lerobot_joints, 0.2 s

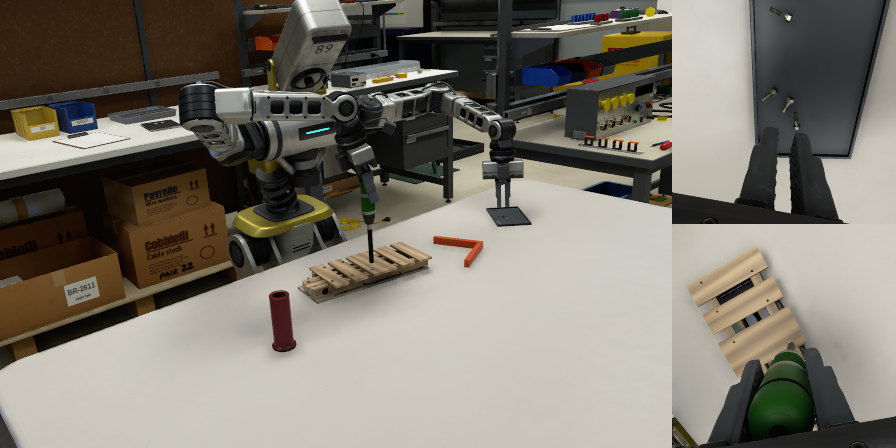R joints 124 38 -109 114 -66 68 5, 397 -79 982, 12 24 -96, 91 -42 1, 31. L joints 63 93 -76 106 91 -70 -40, 355 462 814, 11 -8 -99, 78 63 4, 11. Torso joints 325. Base. Camera 1396 -961 1398, -74 58 -34, 63 77 -7
{"right_j1.pos": 123.8, "right_j2.pos": 38.3, "right_j3.pos": -108.7, "right_j4.pos": 114.2, "right_j5.pos": -66.3, "right_j6.pos": 67.8, "right_j7.pos": 5.2, "right_grip.pos": 28, "left_j1.pos": 63.3, "left_j2.pos": 93.5, "left_j3.pos": -75.8, "left_j4.pos": 105.8, "left_j5.pos": 91.3, "left_j6.pos": -70.4, "left_j7.pos": -39.6, "left_grip.pos": 10, "t1.pos": 325.4, "forward.pos": 0.0, "left.pos": 0.0, "turn_left.pos": 0.0}

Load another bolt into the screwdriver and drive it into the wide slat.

{"right_j1.pos": 123.9, "right_j2.pos": 38.3, "right_j3.pos": -108.7, "right_j4.pos": 114.2, "right_j5.pos": -66.2, "right_j6.pos": 67.9, "right_j7.pos": 5.2, "right_grip.pos": 19, "left_j1.pos": 62.5, "left_j2.pos": 97.7, "left_j3.pos": -77.6, "left_j4.pos": 105.0, "left_j5.pos": 99.6, "left_j6.pos": -62.2, "left_j7.pos": -42.7, "left_grip.pos": 10, "t1.pos": 325.5, "forward.pos": 0.1, "left.pos": 0.0, "turn_left.pos": 0.0}
